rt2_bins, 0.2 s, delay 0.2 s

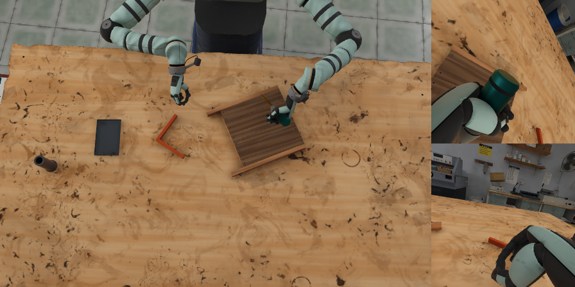R 609 -154 111, 39 44 -81, 86 -49 15, 0, tips 15 33 90, 16 42 91, 6 37 59. L 683 146 181, 33 -93 -16, -45 -30 84, 0, tips 12 -44 99, 19 -40 102, 4 -31 98. Base. Camera 1114 -27 1466, -25 -1 -97, -5 100 1

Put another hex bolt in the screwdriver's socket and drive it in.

0 128 128 128 128 128 128 255 128 128 128 128 128 128 128 128 128 121 140 128 131 113 106 255 128 128 128 128 128 128 128 128 128 128 128 128
